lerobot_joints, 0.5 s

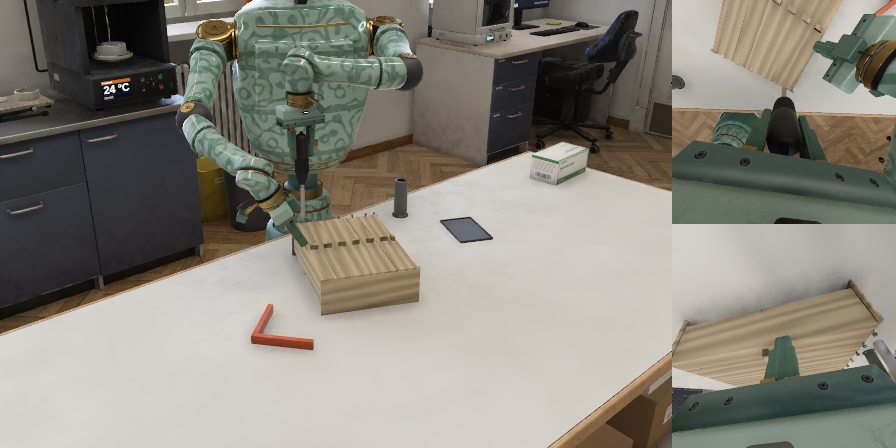R joints 66 18 -71 52 114 -80 -48, 568 -75 101, -4 51 -86, -100 -9 0, 0. L joints 88 2 -80 83 123 -122 142, 442 -56 279, 0 0 -100, 33 -94 0, 35. Torso joints 367. Base. Camera 2092 -255 834, -90 16 -41, 17 99 0
{"right_j1.pos": 65.9, "right_j2.pos": 17.5, "right_j3.pos": -70.9, "right_j4.pos": 52.4, "right_j5.pos": 113.8, "right_j6.pos": -80.1, "right_j7.pos": -48.3, "right_grip.pos": 0, "left_j1.pos": 88.0, "left_j2.pos": 1.6, "left_j3.pos": -80.4, "left_j4.pos": 83.1, "left_j5.pos": 123.2, "left_j6.pos": -121.7, "left_j7.pos": 141.7, "left_grip.pos": 32, "t1.pos": 366.9, "forward.pos": 0.0, "left.pos": 0.0, "turn_left.pos": 0.0}

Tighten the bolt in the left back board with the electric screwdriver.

{"right_j1.pos": 65.8, "right_j2.pos": 17.1, "right_j3.pos": -71.1, "right_j4.pos": 51.7, "right_j5.pos": 113.5, "right_j6.pos": -79.8, "right_j7.pos": -48.7, "right_grip.pos": 0, "left_j1.pos": 87.6, "left_j2.pos": 0.6, "left_j3.pos": -80.4, "left_j4.pos": 81.7, "left_j5.pos": 122.3, "left_j6.pos": -121.3, "left_j7.pos": 140.9, "left_grip.pos": 0, "t1.pos": 366.7, "forward.pos": 0.0, "left.pos": 0.0, "turn_left.pos": 0.0}
